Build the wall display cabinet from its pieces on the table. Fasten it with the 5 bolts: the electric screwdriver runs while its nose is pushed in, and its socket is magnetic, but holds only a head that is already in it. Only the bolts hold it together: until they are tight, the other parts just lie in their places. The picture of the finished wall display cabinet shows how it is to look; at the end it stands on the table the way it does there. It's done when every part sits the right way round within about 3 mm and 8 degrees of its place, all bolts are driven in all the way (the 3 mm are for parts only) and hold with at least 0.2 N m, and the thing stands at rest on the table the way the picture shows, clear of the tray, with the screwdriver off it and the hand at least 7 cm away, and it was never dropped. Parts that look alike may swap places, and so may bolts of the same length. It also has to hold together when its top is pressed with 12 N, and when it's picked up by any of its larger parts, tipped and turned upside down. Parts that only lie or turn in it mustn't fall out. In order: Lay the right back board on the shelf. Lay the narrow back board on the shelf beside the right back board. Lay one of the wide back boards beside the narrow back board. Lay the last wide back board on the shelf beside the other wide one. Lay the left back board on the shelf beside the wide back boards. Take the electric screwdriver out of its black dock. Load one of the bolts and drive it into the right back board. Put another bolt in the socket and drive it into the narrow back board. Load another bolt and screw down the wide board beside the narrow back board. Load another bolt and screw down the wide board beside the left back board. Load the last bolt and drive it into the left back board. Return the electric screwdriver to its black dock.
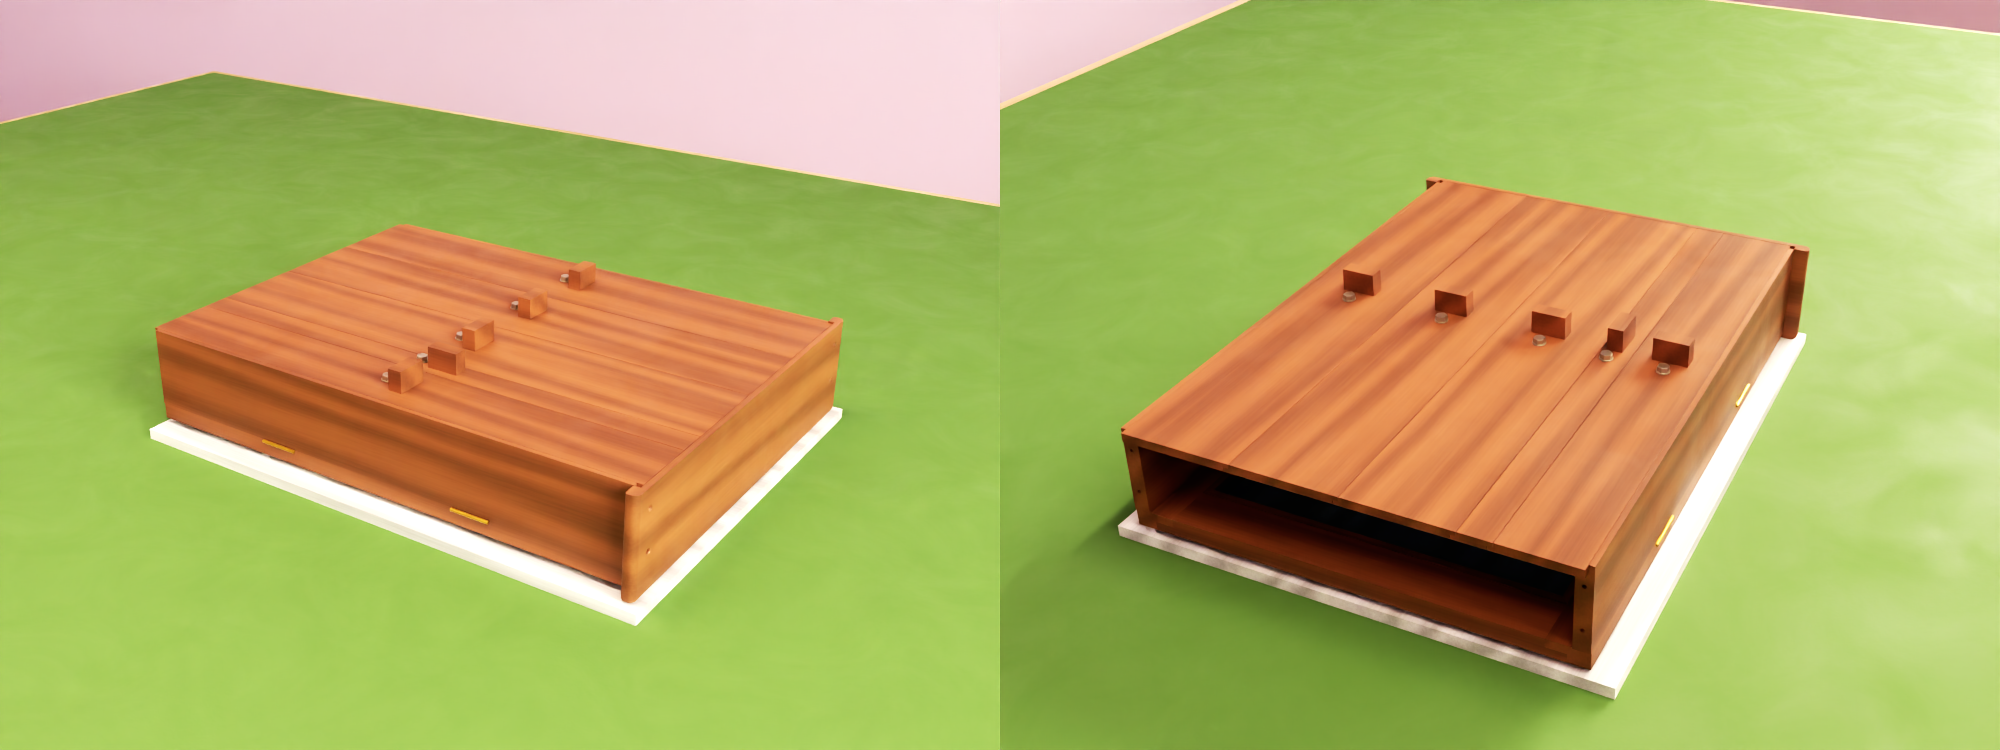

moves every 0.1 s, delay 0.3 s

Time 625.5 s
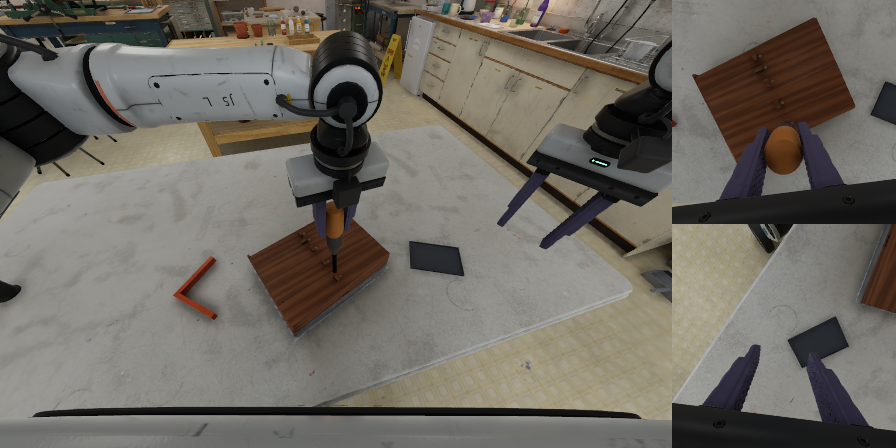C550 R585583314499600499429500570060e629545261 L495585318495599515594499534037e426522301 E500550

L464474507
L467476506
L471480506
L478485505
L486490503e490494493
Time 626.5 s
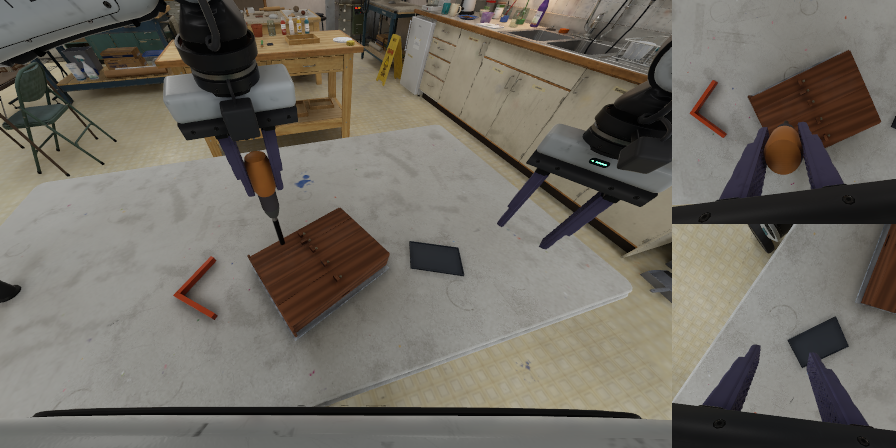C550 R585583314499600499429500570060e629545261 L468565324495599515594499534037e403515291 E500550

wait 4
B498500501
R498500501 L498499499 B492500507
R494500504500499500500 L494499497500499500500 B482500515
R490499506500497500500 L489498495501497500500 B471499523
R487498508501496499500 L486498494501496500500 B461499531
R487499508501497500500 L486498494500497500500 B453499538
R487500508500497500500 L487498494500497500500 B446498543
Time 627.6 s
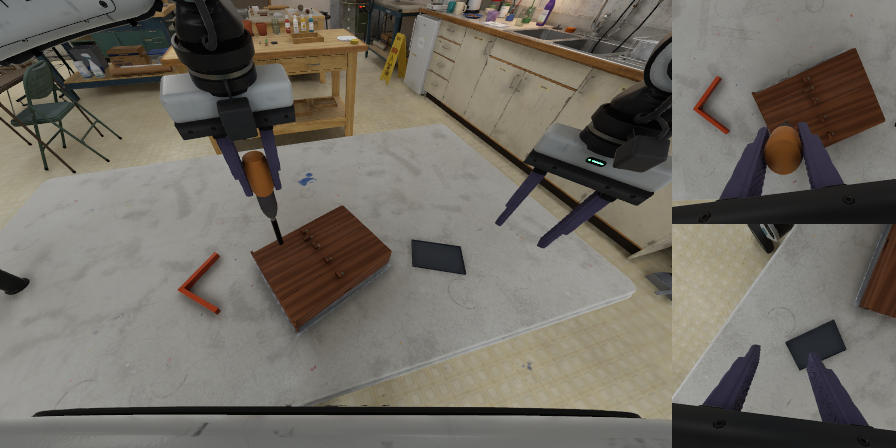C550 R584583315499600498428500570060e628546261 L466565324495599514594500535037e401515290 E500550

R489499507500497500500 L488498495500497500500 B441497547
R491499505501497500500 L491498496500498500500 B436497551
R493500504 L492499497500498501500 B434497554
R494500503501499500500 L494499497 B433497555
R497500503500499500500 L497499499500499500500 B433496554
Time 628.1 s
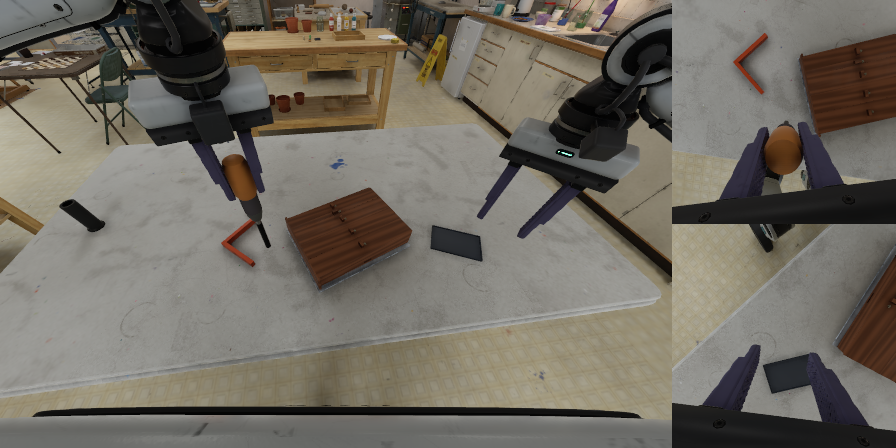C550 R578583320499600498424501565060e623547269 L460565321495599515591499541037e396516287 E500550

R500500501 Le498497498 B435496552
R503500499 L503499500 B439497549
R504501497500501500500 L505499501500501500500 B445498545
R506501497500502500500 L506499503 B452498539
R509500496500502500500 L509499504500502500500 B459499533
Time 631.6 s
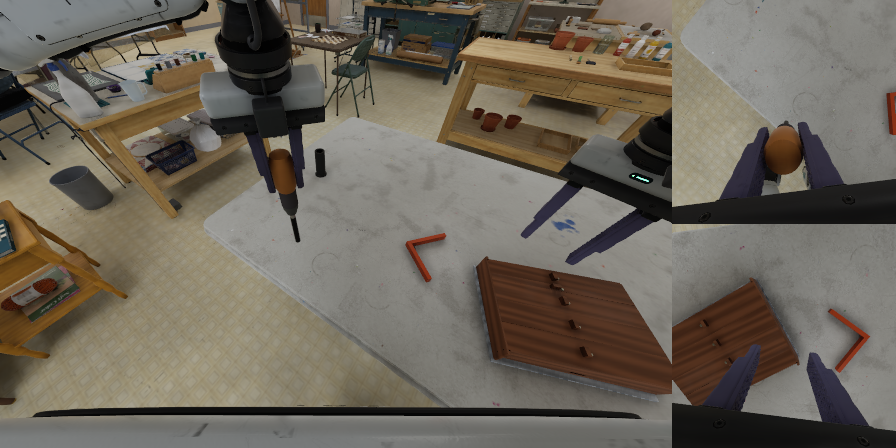C550 R594583306499600500435500576060e634543249 L477565326496599515597500526037e411514295 E500550

R503500496 L504499500 B531498423
L502499499500500500500 B530498426
R499500501 L499499499 B528498431
R496500504500499500500 L495498499500499500500 B526498437
R493500508500498500500 L491498498500498500500 B523498445
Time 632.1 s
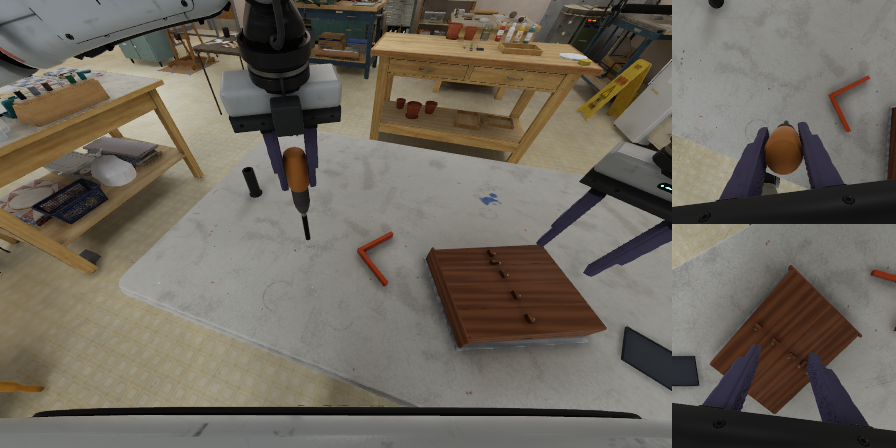C550 R597583302499600499438500579060e636540242 L482566327498599516598499521037e414514296 E500550

R491499510500497500500 L488499497500497500500 B519499454
R489499511500496500500 L486499497500496500500 B514500464
R487500513500496499500 L483499496500495500500 B510500475
R485500514500495499500 L481498495500495500500 B505500487
R484500515500495500500 L481498495500495500500
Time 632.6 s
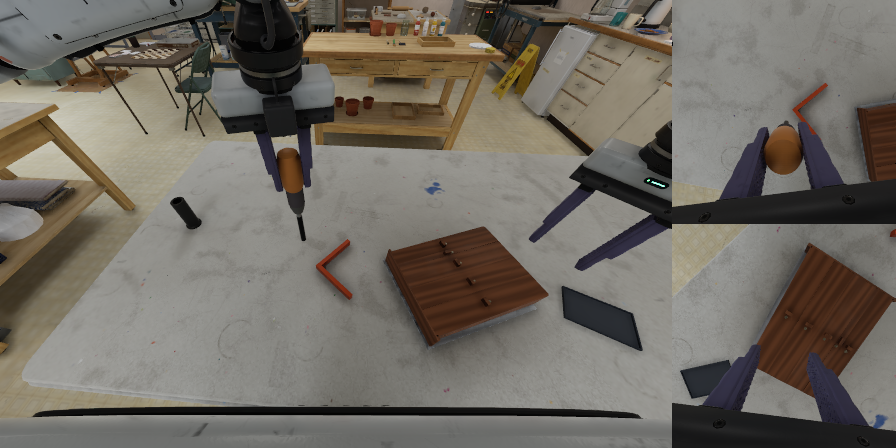C550 R595583305499600499436500577060e634542247 L479566327497599515597499524037e412514295 E500550

R485499513500496500500 L483498495500496500500
R489499509500497500500 L488499496500497500500
R495500505 L494499499
R499501502501499500500
R500500500 L500499499
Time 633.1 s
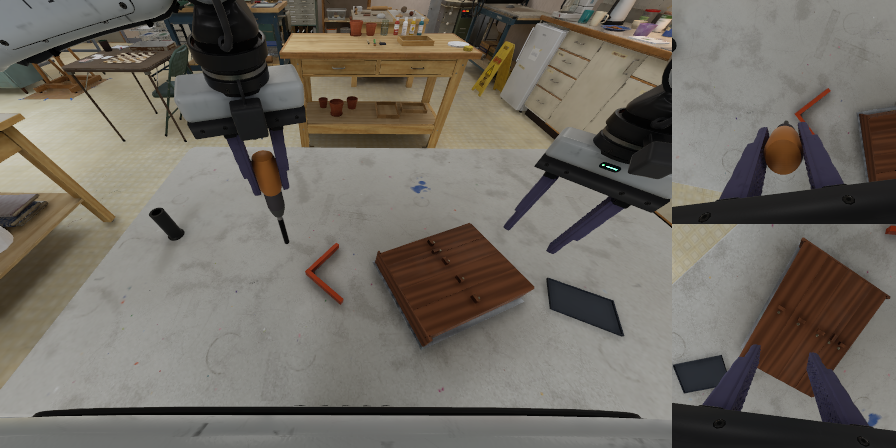C550 R587583312499600499430500571060e630546259 L470565325496599515595499533037e404515292 E500550

L499499499
hold
R500500500 L500499500
hold
hold
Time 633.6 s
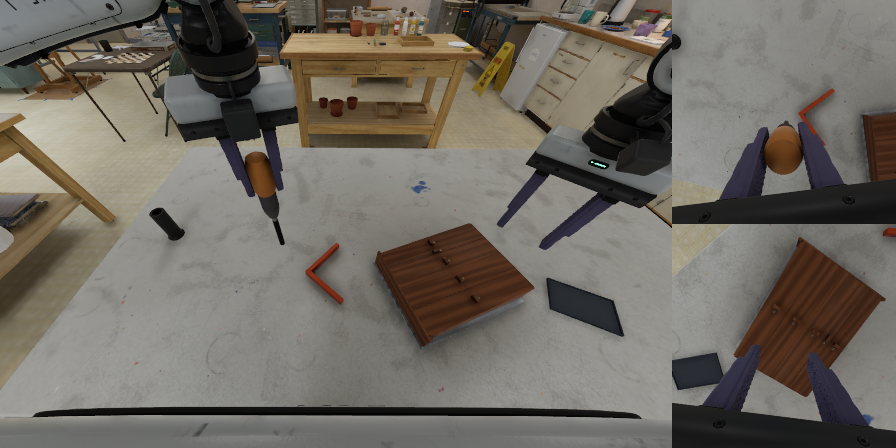C550 R585583314499600499429500570060e629546261 L468565324495599515594499534037e403515291 E500550

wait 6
L499499500
L496499501
L492499502500499500500
L483499505500498500500
L475499509500497500500
L465499513500496500500
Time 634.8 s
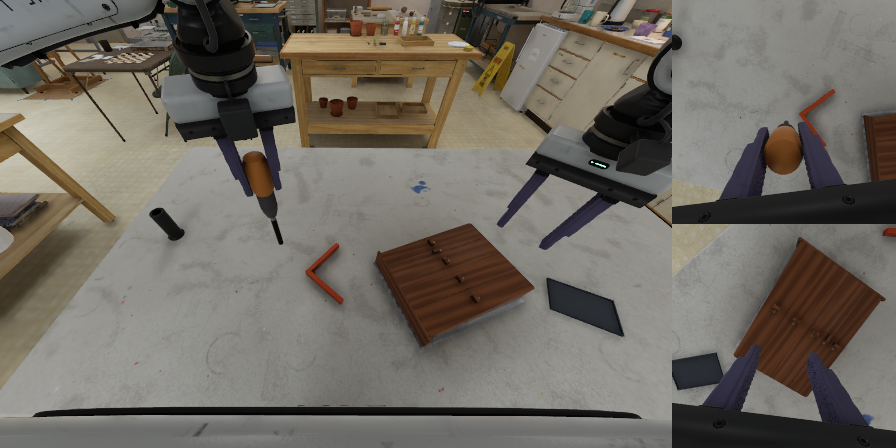C550 R585583314499600499429500570060e629546261 L467565324495599515594499534037e402516291 E500550

L457498516500496500500
L453499517500496500500
L453500518500495501500
L452500519500495501500
L451499519500495500500
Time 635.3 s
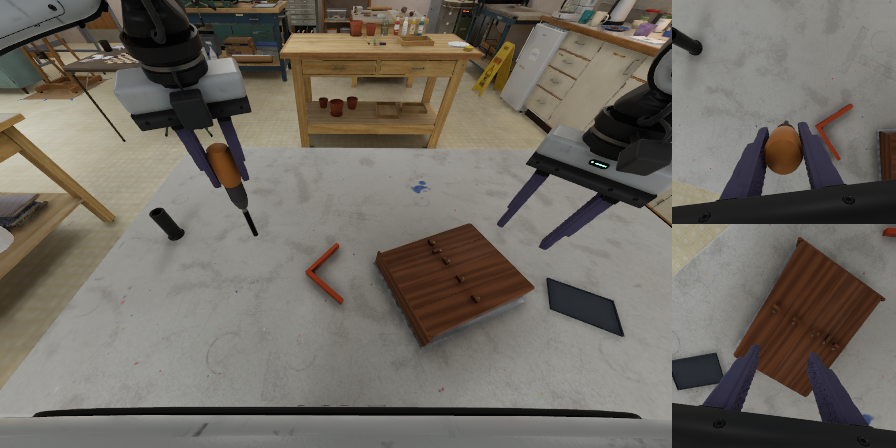C550 R585583314499600499429500570060e629546261 L449565331495599514592499540037e393518285 E500550

L451499518501495500500
L452499518501495501500e489501488
L452498519500495501500
L452497520500495501500
L452498518501495500500
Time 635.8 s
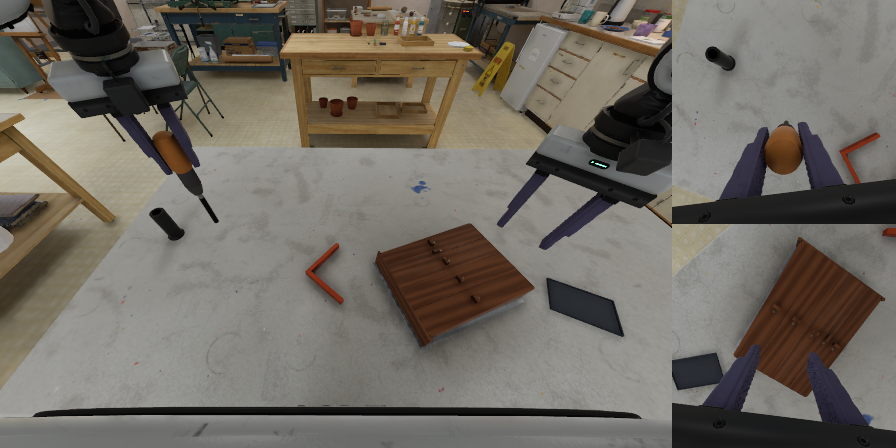C550 R585583314499600499429500570060e629546261 L422566341493599514588499548037e383522277 E500550

L453500517501495500500
L453502517501495501500
L454504519501495501500
L455508519500495501500
L456511519500495501500
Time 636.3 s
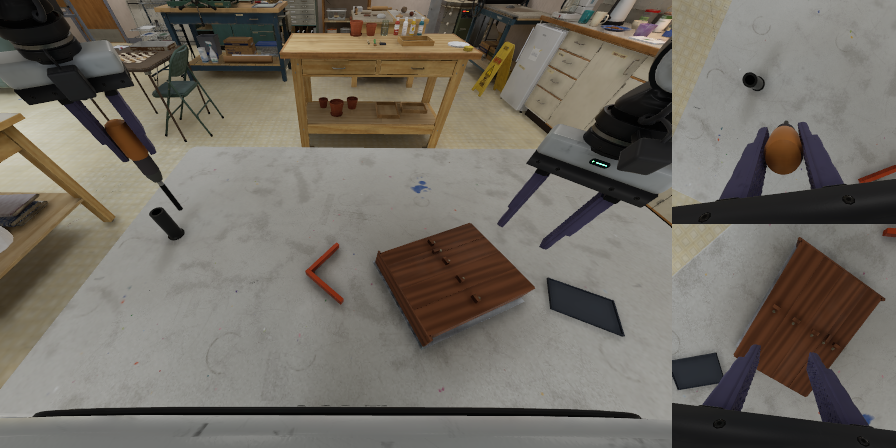C550 R585583314499600499429500570060e629546261 L396566351493599513583499556037e380523274 E500550

L462511516501496501500
L469509513501496501500
L478506510
L487504507501499501500
L494502504
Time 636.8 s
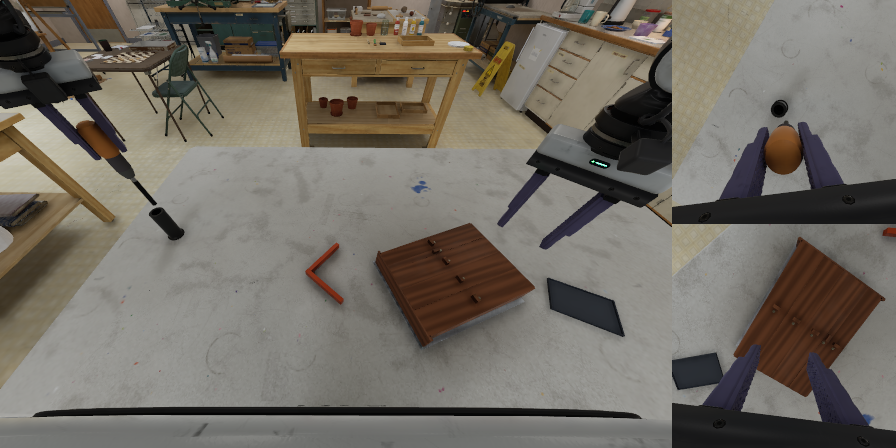C550 R585583314499600499429500570060e629546261 L372571359491599512577499563037e384524278 E500550

hold
hold
hold
hold
hold
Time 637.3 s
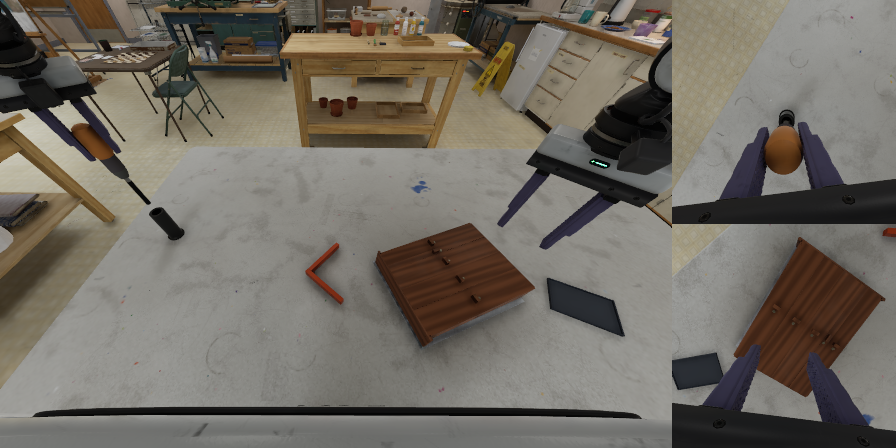C550 R585583314499600499429500570060e629546261 L367573362490599513576499565037e386525281 E500550

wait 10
L500502499
L501507499
L500516498
L500524498
L499530498
L500533500
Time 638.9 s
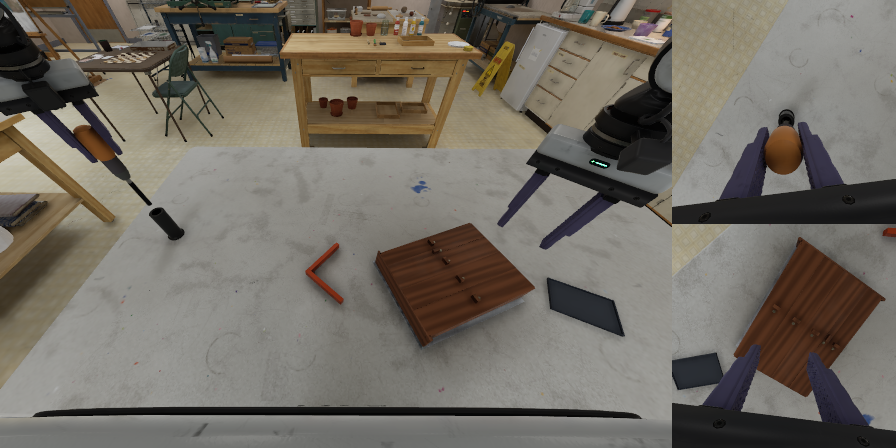C550 R585583314499600499429500570060e629546261 L367575362490599513576499565037e386525281 E500550

L500533500
L499530500
L500524500
L501519500
L501515500
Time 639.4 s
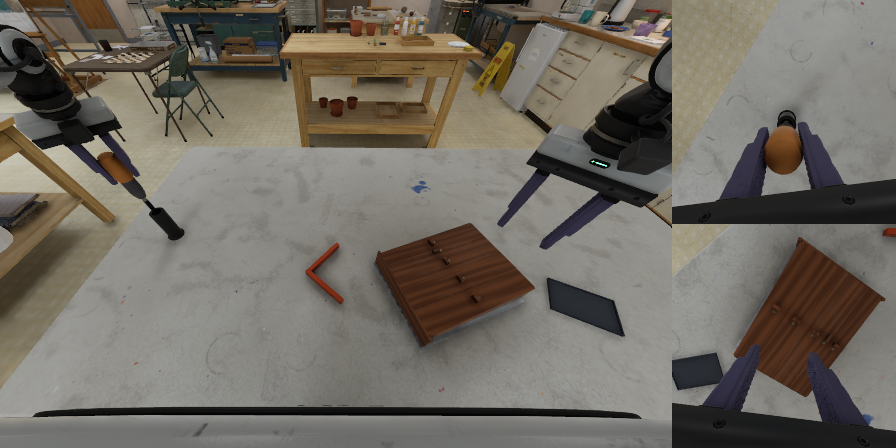C550 R585583314499600499429500570060e629546261 L367592361490599513576499565037e382533279 E500550

L500513499
L500512499
L500511499
L500508500
L500505500
